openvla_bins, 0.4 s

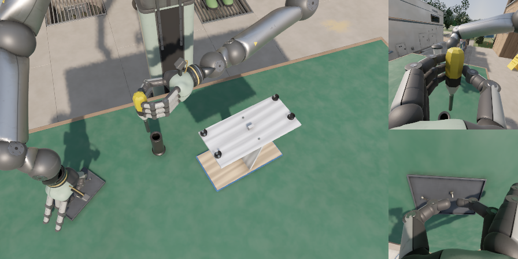R -370 204 852, -4 52 85, -43 76 -49, 9, tips 0 -14 129, 23 103 129, 0 12 130, -23 100 131. L -133 -70 726, -80 51 -31, -60 -70 39, 26, tips 0 24 145, 23 -20 146, 0 -20 146, -23 -20 147. Base. Camera 1634, 2 -49 -87

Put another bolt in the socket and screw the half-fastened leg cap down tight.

127 135 139 128 128 128 17 128 128 128 128 128 128 128 128 128 128 128 128 128 128 128 128 128 128 23 128 128 128 128 128 128 128 128 128 128 128 128 128 128 128
